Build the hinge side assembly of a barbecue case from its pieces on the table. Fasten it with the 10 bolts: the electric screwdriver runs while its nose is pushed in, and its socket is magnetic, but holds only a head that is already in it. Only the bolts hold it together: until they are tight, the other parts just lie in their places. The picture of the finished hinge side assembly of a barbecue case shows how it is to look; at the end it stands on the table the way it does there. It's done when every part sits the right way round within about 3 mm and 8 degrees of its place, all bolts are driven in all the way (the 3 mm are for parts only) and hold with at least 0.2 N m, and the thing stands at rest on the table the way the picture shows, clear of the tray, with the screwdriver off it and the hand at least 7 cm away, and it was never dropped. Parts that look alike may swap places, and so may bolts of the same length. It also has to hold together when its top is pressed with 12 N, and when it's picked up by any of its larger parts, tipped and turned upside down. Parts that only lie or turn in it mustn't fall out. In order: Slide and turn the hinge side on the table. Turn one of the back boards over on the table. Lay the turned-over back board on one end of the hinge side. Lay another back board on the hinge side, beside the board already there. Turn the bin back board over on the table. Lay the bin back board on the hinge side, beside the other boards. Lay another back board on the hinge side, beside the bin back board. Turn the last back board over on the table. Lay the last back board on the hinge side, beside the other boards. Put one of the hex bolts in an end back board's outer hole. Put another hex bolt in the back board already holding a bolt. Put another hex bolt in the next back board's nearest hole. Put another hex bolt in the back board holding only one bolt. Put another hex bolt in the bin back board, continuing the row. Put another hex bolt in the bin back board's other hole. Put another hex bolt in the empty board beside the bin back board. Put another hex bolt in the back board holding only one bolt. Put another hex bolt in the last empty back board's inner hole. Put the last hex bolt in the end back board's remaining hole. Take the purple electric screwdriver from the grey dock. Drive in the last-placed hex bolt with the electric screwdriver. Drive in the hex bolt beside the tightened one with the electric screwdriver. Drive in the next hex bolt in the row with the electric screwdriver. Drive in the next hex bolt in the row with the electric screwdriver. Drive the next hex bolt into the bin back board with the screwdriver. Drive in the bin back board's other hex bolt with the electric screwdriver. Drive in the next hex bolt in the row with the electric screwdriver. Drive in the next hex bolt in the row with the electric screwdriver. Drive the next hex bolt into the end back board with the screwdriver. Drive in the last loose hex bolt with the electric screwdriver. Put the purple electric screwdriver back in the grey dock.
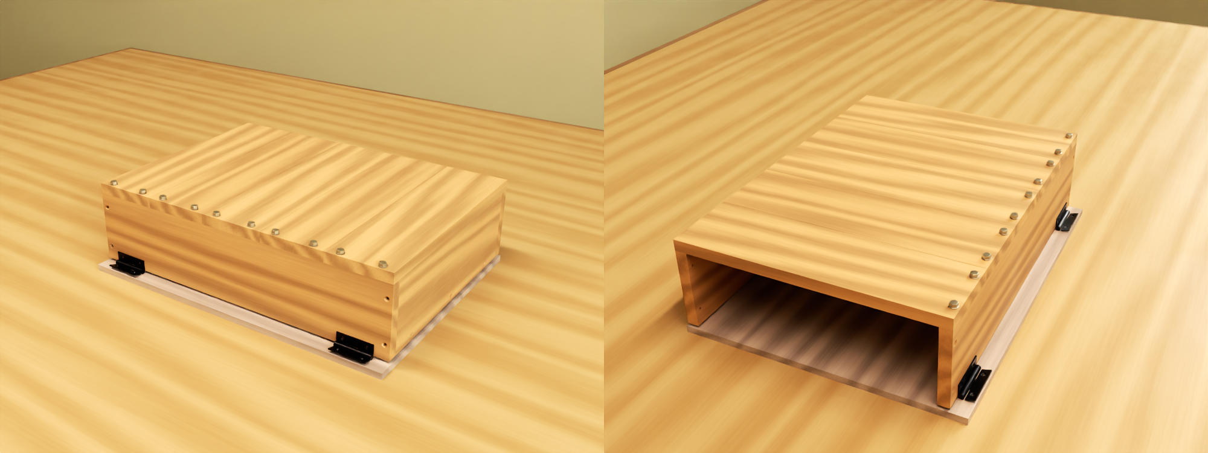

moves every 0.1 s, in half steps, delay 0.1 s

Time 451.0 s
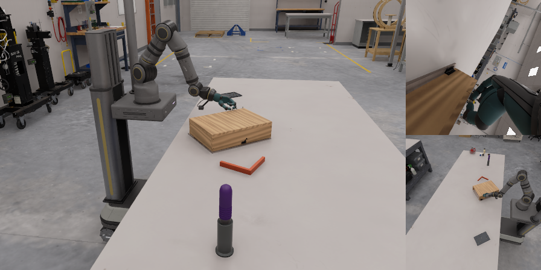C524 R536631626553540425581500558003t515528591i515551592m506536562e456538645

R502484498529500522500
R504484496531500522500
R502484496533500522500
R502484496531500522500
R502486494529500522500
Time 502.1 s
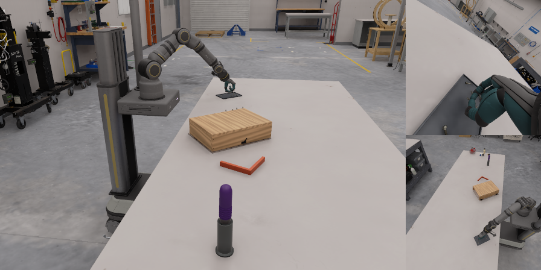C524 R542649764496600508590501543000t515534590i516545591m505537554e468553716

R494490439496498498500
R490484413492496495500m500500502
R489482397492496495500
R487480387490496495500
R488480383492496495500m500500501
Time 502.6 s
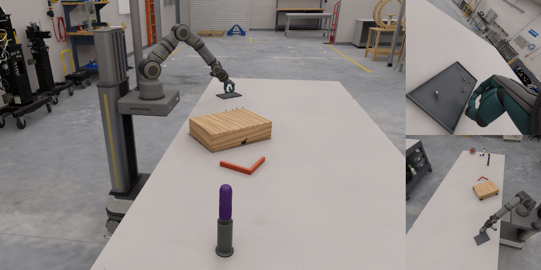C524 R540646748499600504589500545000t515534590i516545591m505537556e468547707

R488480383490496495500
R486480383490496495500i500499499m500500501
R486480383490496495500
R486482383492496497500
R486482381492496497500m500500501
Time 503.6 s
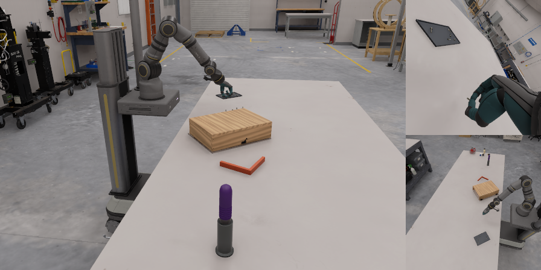C524 R533638695507599489586499551000t515534590i516545591m505537557e457536669

R488482381492498495500
R488482381490498495500
R486482381490496495500t500501500
R488482381490496495500
R488482383492496495500e453514453
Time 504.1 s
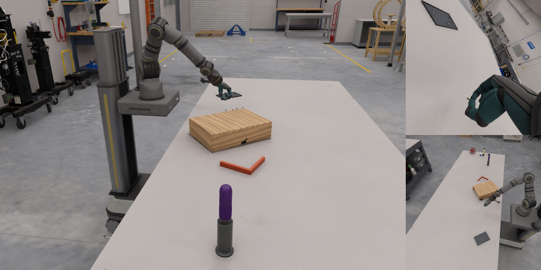C524 R530633668511598483585500553000t515534590i516545591m505537557e446537655

R486482383492496495500
R486482383490496495500
R486482383490496495500
R487482385490498495500
R487482387492498495500
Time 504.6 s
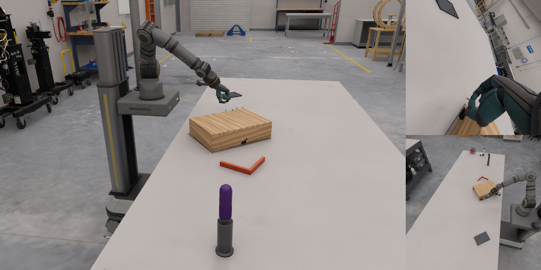C524 R527629642516596477583500556000t515534590i516545591m505537557e435541644

R489486395492498495500
R488490403492496495500
R491494417492498495500
R492502435494498498500
R495514460
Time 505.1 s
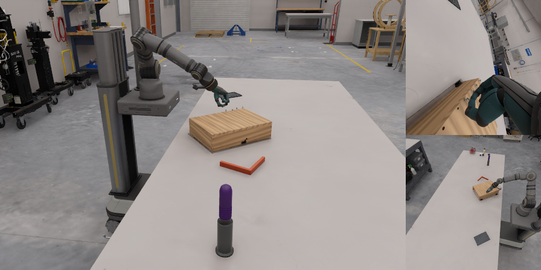C524 R524627619520594471582500558000t515534590i516545591m505537557e429547637

R499522480
R500518494
hold
hold
hold
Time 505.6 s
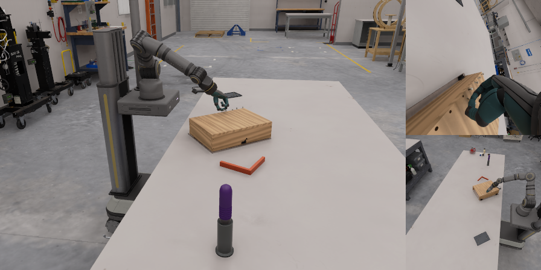C524 R524630616520594471582501558000t515534590i516545591m505537557e429550634

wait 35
Rt501501500
R500502502
R500506504502500500500i500499500m500500501
R500508506
R500508504t499500500
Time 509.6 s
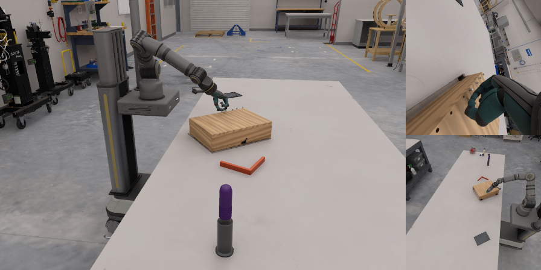C524 R524630616520594471582500558000t515535590i516545591m505537558e429550634

R500506502m500500501
R500506500
R500504500m500500501
hold
R500502502m500500501
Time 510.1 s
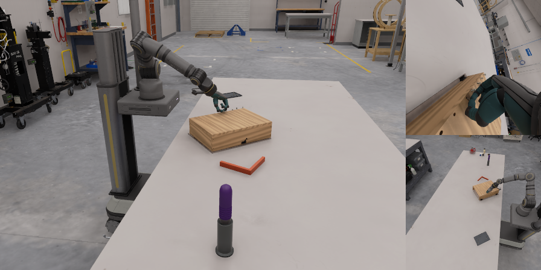C524 R523632616520594472582500558000t515534590i516545591m505537559e429551633

hold
hold
hold
R500500502498500498500
R500500502494500496500
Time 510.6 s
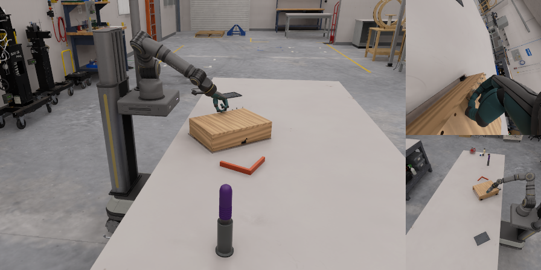C524 R523632617520594472582500558000t515534590i516545591m505537560e429551633

R500500502488500493500
R500500502485500491500
R500500504483500489500
R498500504481500485500
R500500504477498484500
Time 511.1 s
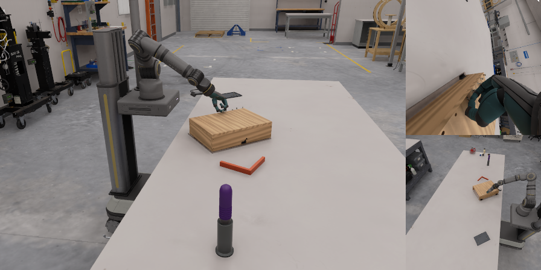C524 R523632617526589463582500558000t515534590i516545591m505537560e427549634

R500500504477500484500
R500500502477500484500
R500500502477500482500
R500500502477500482500
R498500504477500484500
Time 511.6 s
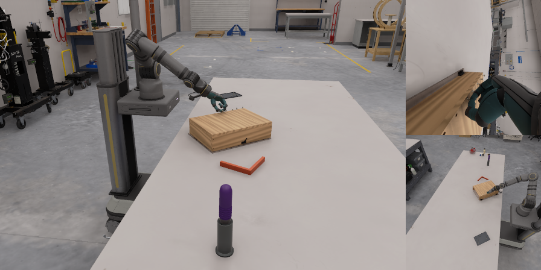C524 R523631617537577448582500558000t515534590i516545591m505537560e423549635

R498502504477500484500
R498502502477500484500
R500502502479500485500
R500500502479500485500
R500502504477500482500
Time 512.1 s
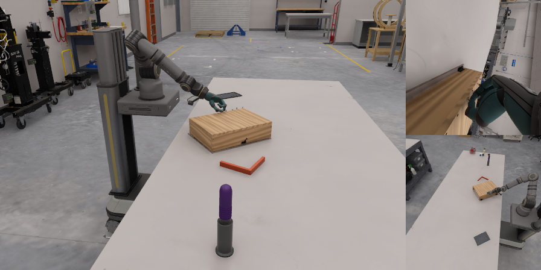C524 R523631617545561435582500558000t514534590i516545591m505537560e422549635

R498502502477500482500
R498502502479500485500e499520484
R500502502481500487500
R500502502483500487500
R500502502485500489500
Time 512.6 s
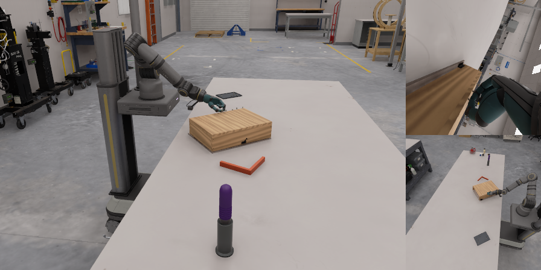C524 R523631617552544427582500558000t514534590i516545591m505537560e422552632

R500502502489500491500
R500502500492500495500
R500502500494500498500
hold
hold
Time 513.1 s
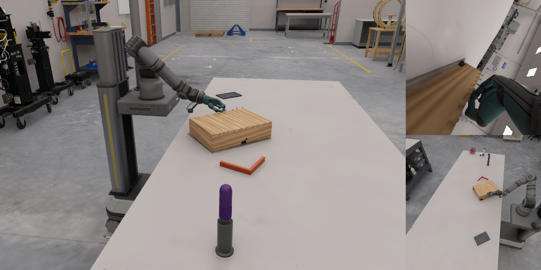C524 R523631617554535424582500558000t514534590i516545591m505537560e422555630

hold
hold
hold
hold
hold
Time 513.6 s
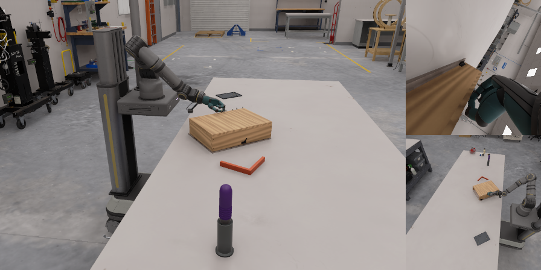C524 R523631617554535423582501558000t514534590i516545591m505537560e423555630

Rt500499500
Ri500501500
Rt500498500i500502500
hold
Rm500500501
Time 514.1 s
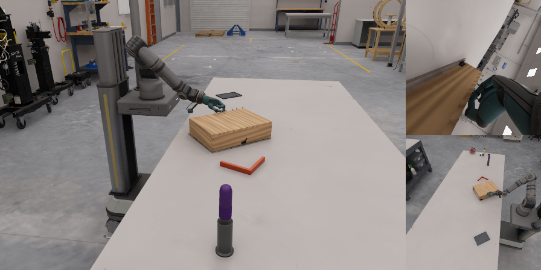C524 R523631617554535423582501558000t514533591i516546591m505537560e423555630

Rt500495500i499505500m500500502
hold
Rm500500502
hold
R498496506506500502500
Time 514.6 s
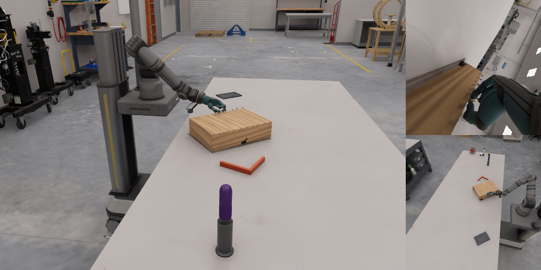C524 R523631617554535423582501558003t514528591i515551591m505537562e423555630

R491490513512500507500
R491486513519500513500
R495484508525500520500
R502484500531500522500
R504484496533500524500
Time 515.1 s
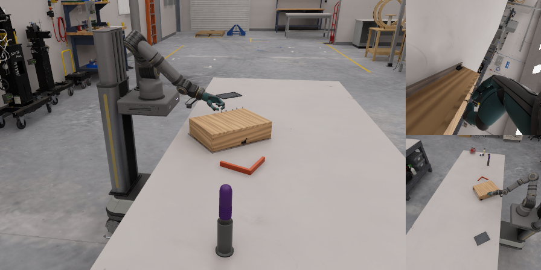C524 R521629619550549429582500558004t514527591i515551591m505537562e421550634

R504484496533500524500
R504484496531500524500
R504484498529500520500
R504484498527500518500
R502488498519500513500
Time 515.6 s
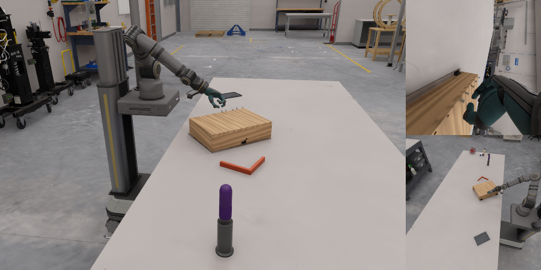C524 R521627620540572444582500558004t514527591i515551591m505537562e420545639

R502494498
hold
hold
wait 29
R505502516506500504500
R510504539511500509500
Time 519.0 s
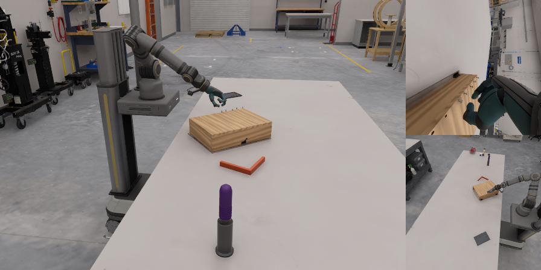C524 R522626619536577448582500558004t514527591i515551591m505537562e420545639

R516506567517502513500
R520508588523502516500
R522510600527502518500
R521512604529502520500
R521512608529502520500
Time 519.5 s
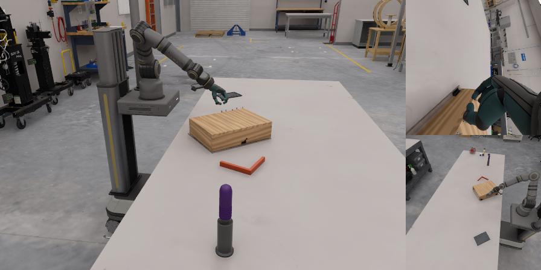C524 R525627635528587459582500557004t514527591i515551591m505537562e428540644

R521510608529504520500
R521510608529504520500
R521510608531502520500
R521512608531502520500
R523512606529502518500
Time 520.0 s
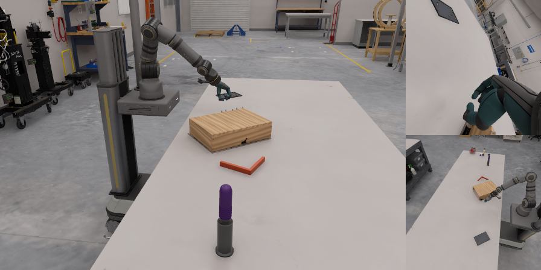C524 R529630660513597480584500555004t514527591i515551591m505537562e440537651

R523512608525508516500
R521512608523512514500
R521512610517520509500
R519514611512526505500
R519514609506530502500
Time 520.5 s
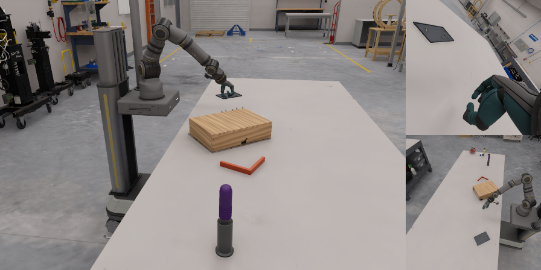C524 R534633685500600499587500549004t514527591i515551591m505537562e452538657

R517512603504530500500
R518510597502530500500
R516508591502528498500
R514508591502528498500
R514508589502528498500
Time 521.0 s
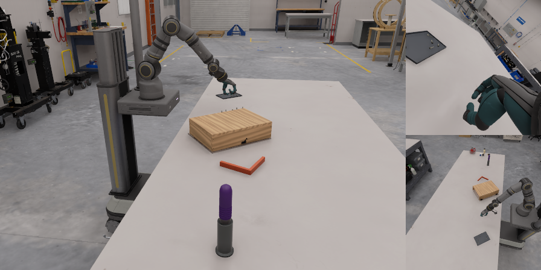C524 R538636708499600503596500527004t514527591i515551591m505537562e460535682

R514508591502528500500
R516510595502528500500
R517512601502530500500
R519512607502534498500
R519512611502534498500e461580634
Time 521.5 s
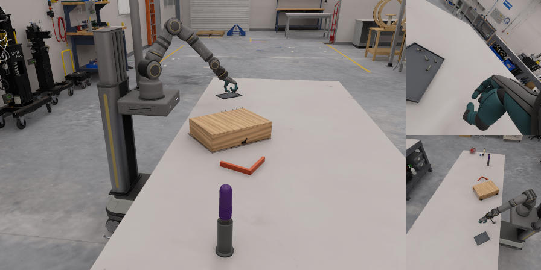C524 R542639729499600506600501504004t514527591i515551591m505537562e458541711

R517512609502534498500
R517512605502534498500
R516514597502530498500
R514518587502526500500
R510526565502520500500
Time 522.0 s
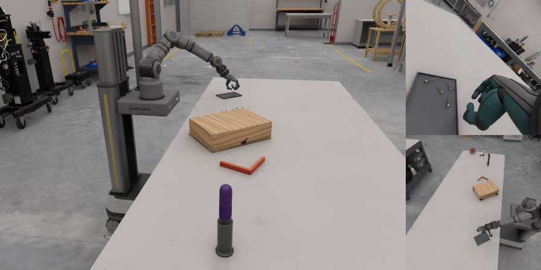C524 R547641754501600507598500478004t514527591i515551591m505537562e451560737

R507536541502514500500
R505534518
R504522506
hold
R500500498
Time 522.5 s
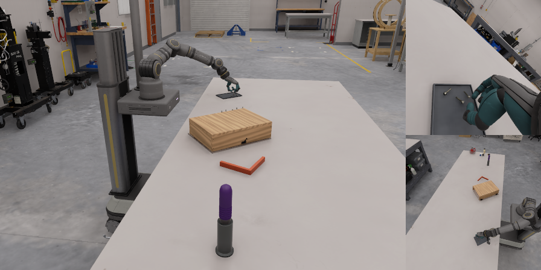C524 R549648763502600508595501468004t514527591i515551591m505537562e452572742

hold
hold
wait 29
Rt500502500i500499500
R504508506500498500500t500503499
R509518517500492500500t501505498i501496499m500500498
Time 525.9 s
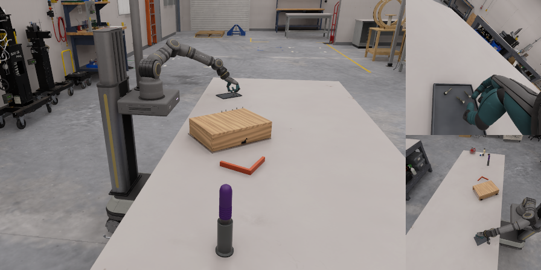C524 R549648763502600508595501468003t514528591i515551591m505537562e452572741

R509526519500490500500t501506497i501495497m500500497
R507526512t500499501i500500501m500500501
R504516504m500500502
R502508500i499503502
hold
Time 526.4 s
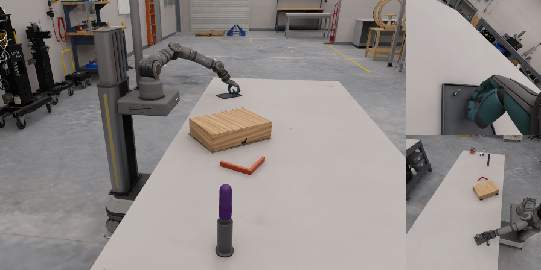C524 R550653766502600508596501473000t515530590i515549592m505537562e455576741

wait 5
R500500498
hold
R500502498
hold
Rt500502500i500499500
R500502498t500503499i500498499m500500499
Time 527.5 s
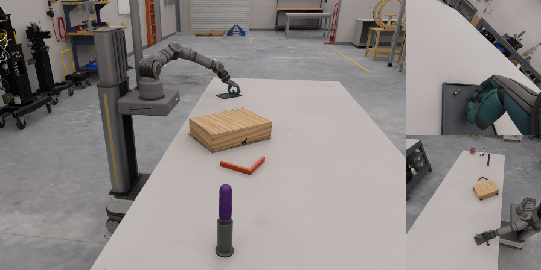C524 R550654766502600508596500473002t515529591i515550592m505537563e455576741

Rt501505498i501496498m500500497
hold
Rm500500497
R500500498t499498501i499501502m500500502
hold
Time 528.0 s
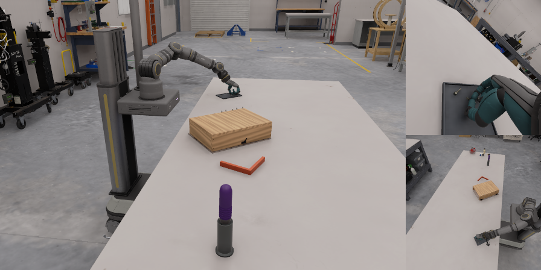C524 R550654766502600508596500473000t515534589i516546590m505537559e455577742

Rt499502502i500497502
Rt500504501
Ri500495500
Rt500501499i500499499
R500500498t501503497i501497497m500500498
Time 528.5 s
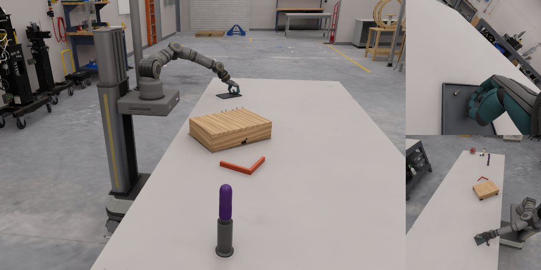C524 R550653766502600508596500473000t514534591i516545592m505537562e455576742

Rm500500497
Rt501504498i501496498
R500500498m500500497
Rm500500497
hold
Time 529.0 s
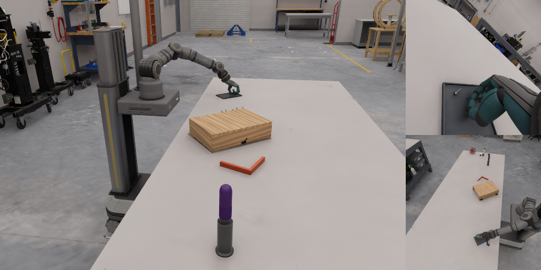C524 R550654766502600508596500473000t515534590i516545592m506537559e455576742

Rm500500497
hold
Rm500500498
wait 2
Re517478483
hold
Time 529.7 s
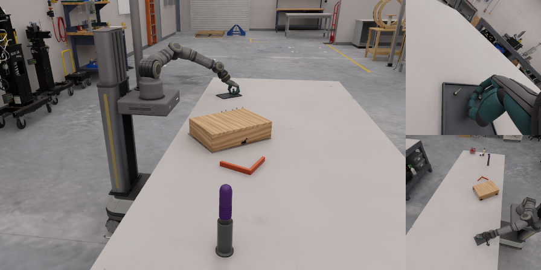C524 R550654766502600508596501473000t515534590i516545592m506537555e455576742

R500498500
R500494500
R500488498
R500482498
R500476498
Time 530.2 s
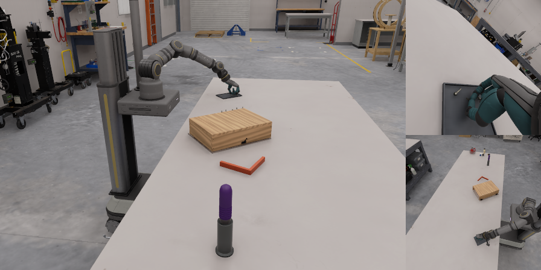C524 R550653766502600508596501473000t515534590i516545592m506537555e457573739

R500474498
R502478498
hold
hold
R500498498
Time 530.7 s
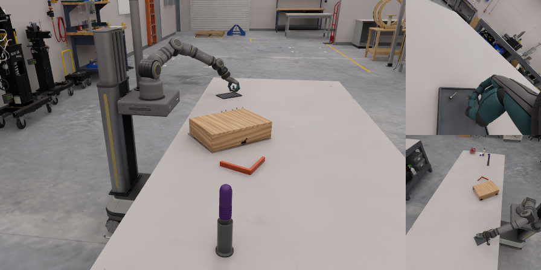C524 R550648766502600508596501473000t515534590i516545592m506537555e456571739

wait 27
R499498492500498500500t500503499
R494494470500494500500i500497498
R490490443498488500500m500500501
R483484417498482500500t500502499
R480482401496478500500
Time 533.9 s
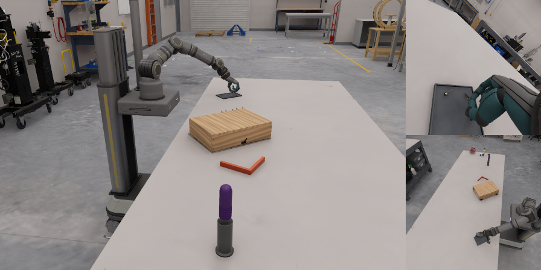C524 R549648762502600508597500476000t514534591i516545592m506537555e456566737

R479482388496478500500m500500501
R477482386496478502500m500500502
R477484384496476502500
R477482384494476502500
R477482384494476502500
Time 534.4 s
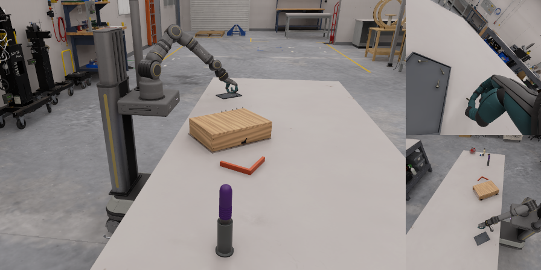C524 R544644738501600505600500493000t514534591i516545592m506537557e457548722

R477482386496476502500
R477482386496476502500
R477480386496476500500
R477482390494478500500
R479482392494480500500
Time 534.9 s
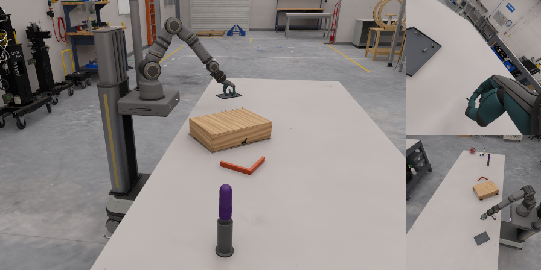C524 R538640712500600501599500513000t514534590i516545592m506537557e459537696

R479484392492480497500
R479484390492482497500
R477484386490482495500
R475484386490482495500
R475482384490480495500
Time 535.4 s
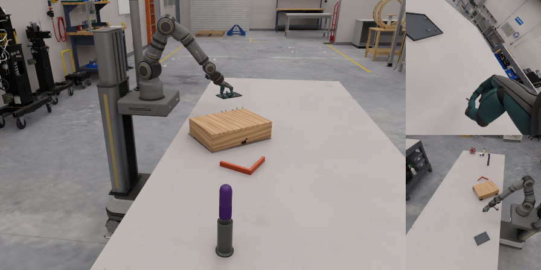C524 R533637688503600494596499528000t514534590i516545592m506537557e453534671

R475482384488480493500
R478480382488480493500
R475480384488480493500
R477480384490482493500
R477482384488482493500
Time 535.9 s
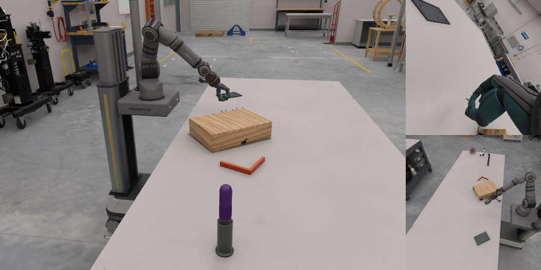C524 R527633662509599486590498544000t514534590i516545592m506537557e438539647

R477484384488480493500
R475486386488480495500
R475486388488480495500
R477484390488482495500i500498499
R479486396488482495500
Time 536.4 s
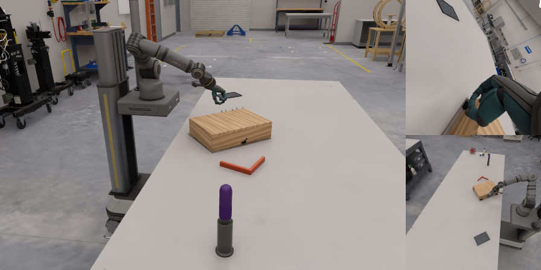C524 R521629636517596479582498557000t514534590i516544592m506537557e422554632

R480490405490484495500
R483494419492486495500
R484498431492488497500
R491510453494492498500e493534486
R496520476
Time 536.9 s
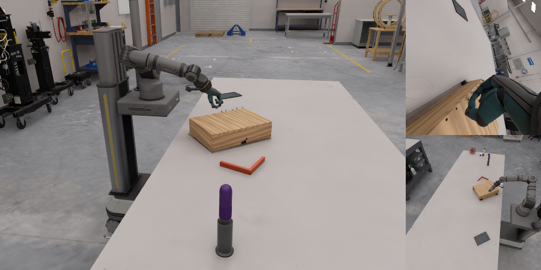C524 R517627615523594475574500567000t514534590i516544592m506537557e415565626

R499520492498498500500
hold
hold
R502500500
hold
hold
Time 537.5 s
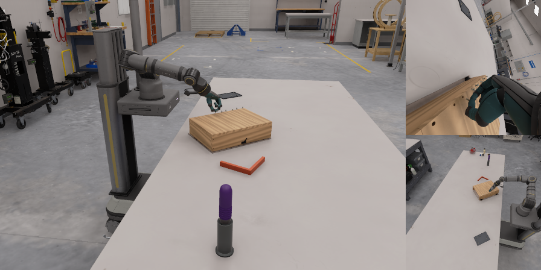C524 R516630612524593474572501569000t514534590i516544592m506537557e414569624

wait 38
R502500500502500500500t500501500m500500501
R500504502506500504500
R500508504509500509500
R500508504m500500501
R502506502
R500504500m500500501
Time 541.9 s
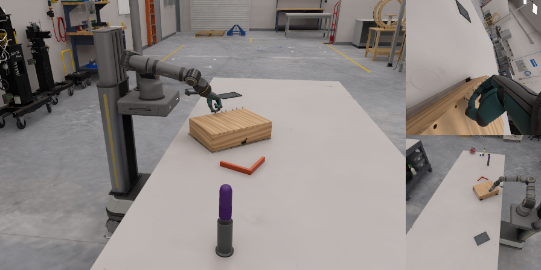C524 R516631613521595478572500569000t514534591i516544592m506537558e416569624

R500504500i500499499
Rm500500501
R500502500
R500502502
hold
